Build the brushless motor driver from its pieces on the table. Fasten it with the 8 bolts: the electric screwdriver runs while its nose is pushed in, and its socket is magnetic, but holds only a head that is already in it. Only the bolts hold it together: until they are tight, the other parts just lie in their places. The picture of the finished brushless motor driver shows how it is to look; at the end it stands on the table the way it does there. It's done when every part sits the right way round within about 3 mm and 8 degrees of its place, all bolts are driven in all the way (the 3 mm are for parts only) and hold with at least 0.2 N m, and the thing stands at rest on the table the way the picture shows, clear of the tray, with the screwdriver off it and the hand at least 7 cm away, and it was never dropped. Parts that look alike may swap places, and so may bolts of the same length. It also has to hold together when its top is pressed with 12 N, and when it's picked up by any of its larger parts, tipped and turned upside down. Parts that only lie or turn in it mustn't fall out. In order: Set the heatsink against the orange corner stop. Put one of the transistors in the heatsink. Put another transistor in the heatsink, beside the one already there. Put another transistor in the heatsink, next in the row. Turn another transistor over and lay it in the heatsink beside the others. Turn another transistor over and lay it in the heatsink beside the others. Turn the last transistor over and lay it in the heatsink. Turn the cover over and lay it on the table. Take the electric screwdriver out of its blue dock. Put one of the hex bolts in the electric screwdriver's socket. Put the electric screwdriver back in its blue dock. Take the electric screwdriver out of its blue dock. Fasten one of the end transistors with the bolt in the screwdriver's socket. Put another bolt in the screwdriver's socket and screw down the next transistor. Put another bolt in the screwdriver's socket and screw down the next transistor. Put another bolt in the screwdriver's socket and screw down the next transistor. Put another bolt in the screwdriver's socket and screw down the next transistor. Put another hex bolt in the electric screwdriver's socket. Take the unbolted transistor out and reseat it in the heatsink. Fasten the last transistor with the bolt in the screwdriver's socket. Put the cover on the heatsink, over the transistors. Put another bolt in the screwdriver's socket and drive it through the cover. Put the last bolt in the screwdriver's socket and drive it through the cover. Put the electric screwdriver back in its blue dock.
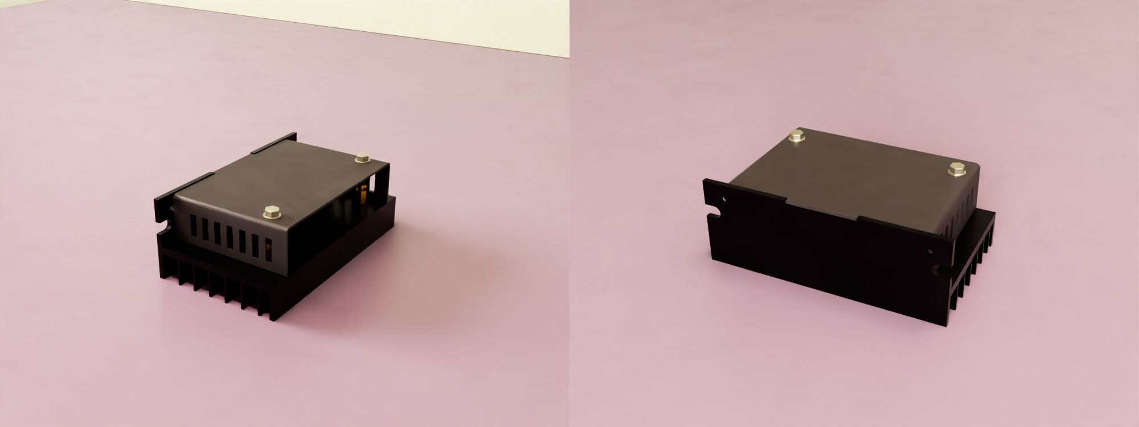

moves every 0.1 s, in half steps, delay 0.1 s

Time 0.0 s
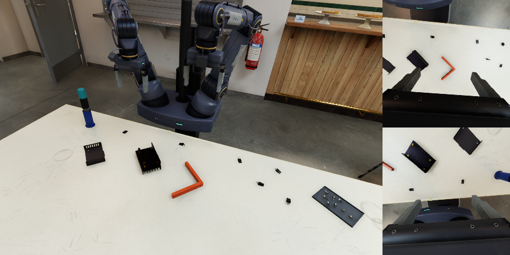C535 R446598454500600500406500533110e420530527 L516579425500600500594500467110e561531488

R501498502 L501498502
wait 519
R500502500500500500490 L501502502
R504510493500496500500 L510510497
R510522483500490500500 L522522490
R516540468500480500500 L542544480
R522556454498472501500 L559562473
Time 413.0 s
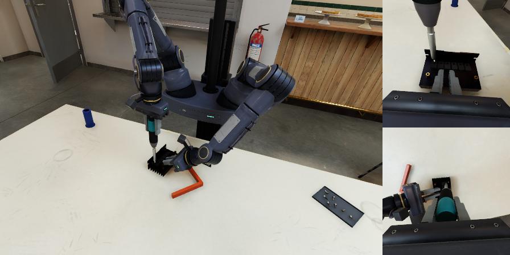C535 R473618408500600500413500550033e451518471 L484658411429557540549501587011e569561401

hold
hold
hold
hold
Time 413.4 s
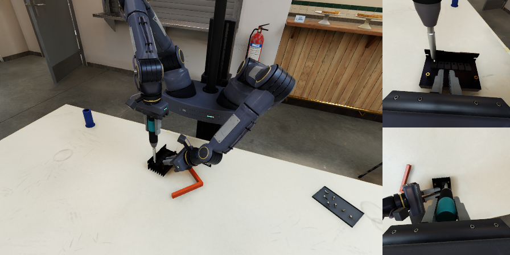C535 R473618408500600500413500550033e451518471 L484658411428557540549500587011e569561401

hold
hold
hold
hold
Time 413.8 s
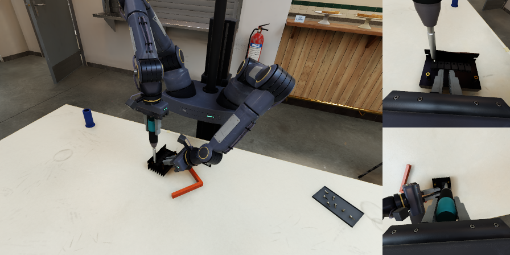C535 R473618408500600500413500550033e451518471 L484658411428557540549500587011e569561401

hold
hold
hold
hold
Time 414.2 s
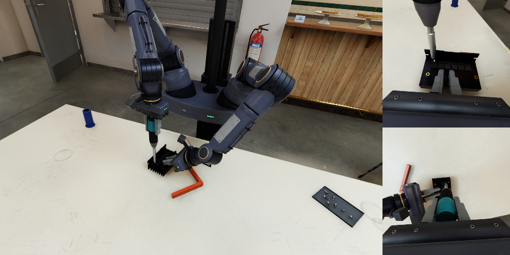C535 R473618408500600500413500550033e451518471 L484658411428557540549500587011e569561401

hold
hold
hold
hold
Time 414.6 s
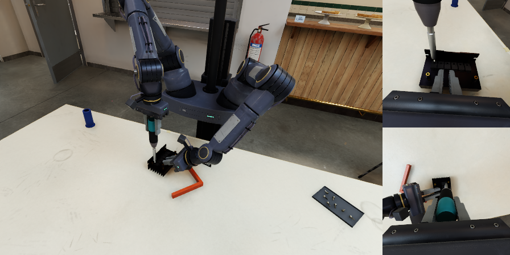C535 R473618408500600500413500550033e451518471 L484658411428557540549500587011e569561401

R502498501
R502500501
R502502501
hold
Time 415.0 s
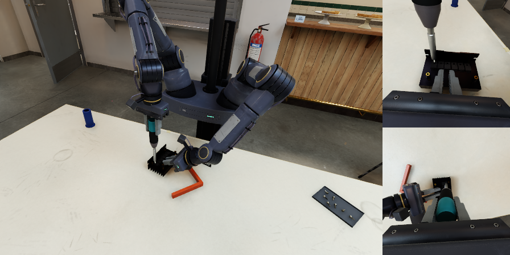C535 R473619408500600500413500550033e451518471 L484658411428557540549500587011e569561401

R501500502
hold
R501500502
hold
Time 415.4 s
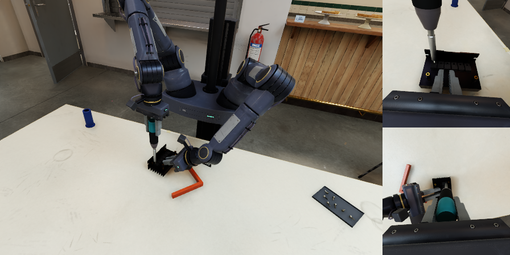C535 R473619408500600500413500550033e451518470 L484658411428557540549500587011e569561401

hold
R501498502
R501500502
hold
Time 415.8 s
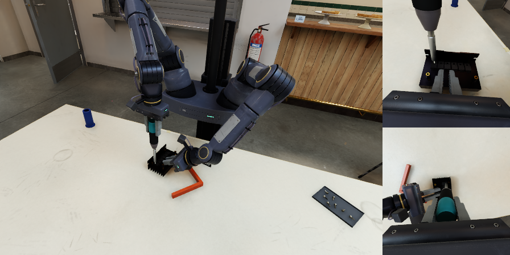C535 R473620408500600500413500550033e451518470 L484658411428557540549500587011e569561401

R501500502
R502500501
R502502501
R501502502
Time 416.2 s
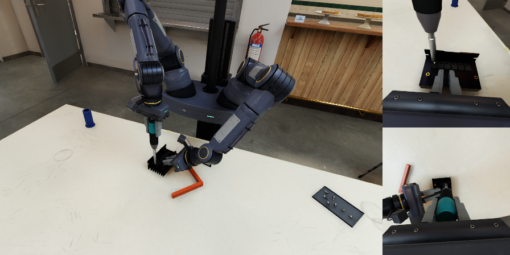C535 R474620408500600500413500550033e451518470 L484658411428557540549500587011e569561401

hold
R501498502
hold
hold
hold
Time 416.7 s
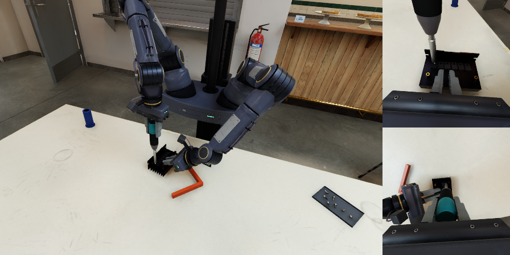C535 R474621408500600500413500550033e451518469 L484658411428557540549500587011e569561401

hold
R501498502
R501504502
R501508502
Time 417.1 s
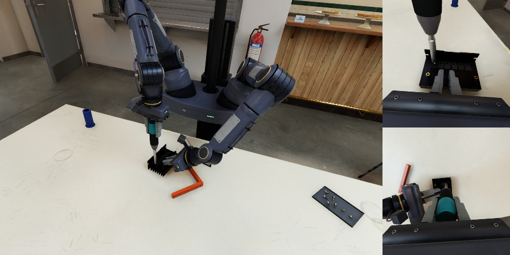C535 R474621408500600500413500550033e451518469 L484658411428557540549500587011e569561401

R501512502
hold
hold
hold
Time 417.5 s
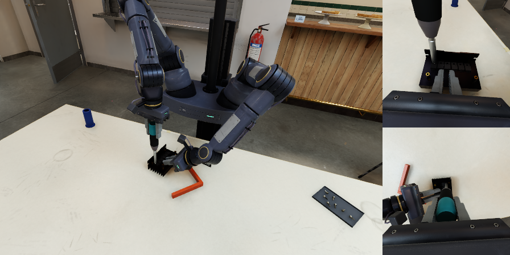C535 R474622408500600500413499550033e452519468 L484658411428557540549501587011e569561401

R498508501
hold
R498508501
hold
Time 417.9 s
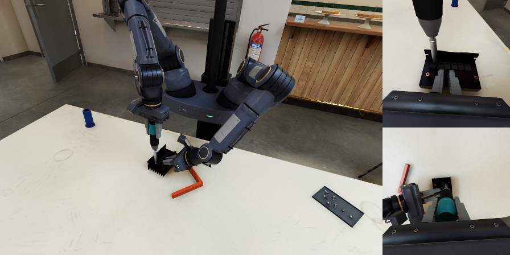C535 R474622408500600501413500549033e451519468 L484658411428557540549501587011e569561401

hold
R499508502
hold
hold
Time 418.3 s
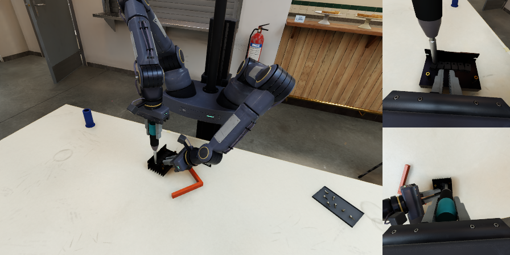C535 R474623408499600500413499550033e452519468 L484658411428557540549501587011e569561401

R499508504
hold
hold
R501508504499504498500
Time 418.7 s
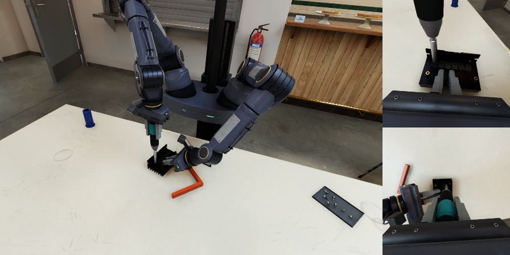C535 R474623408499600500412499548034e452519468 L484658411428557540549501587011e569561401

hold
R499508504
hold
R501506502
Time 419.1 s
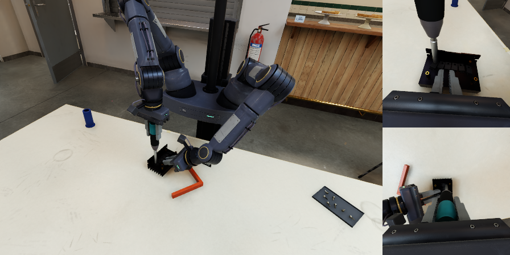C535 R474624408499600500413500550033e452519468 L484658411429557540549500587011e569561401

hold
R502508501
R501508504
hold
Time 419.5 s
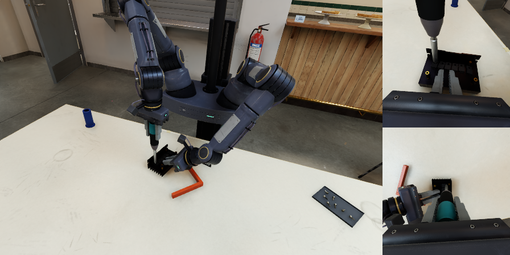C535 R473624408499600500413499550033e452520468 L484658411428557540549500587011e569561401

hold
hold
R500508500
R501508502
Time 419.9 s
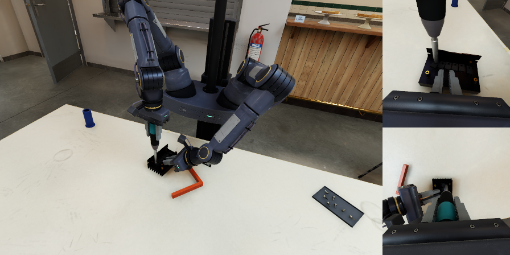C535 R473625408499600500413499550033e452520468 L484658411429557540549500587011e569561401

hold
R502506501
R502508501
hold
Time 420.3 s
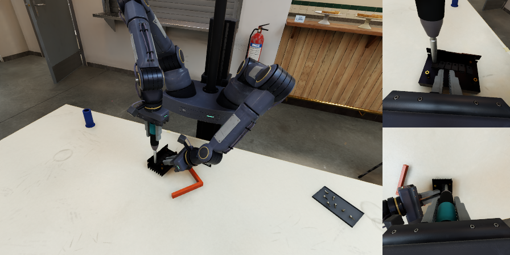C535 R473625408499600500413499550034e452520467 L484658411429557540549500587011e569561401

hold
R501508502
hold
hold
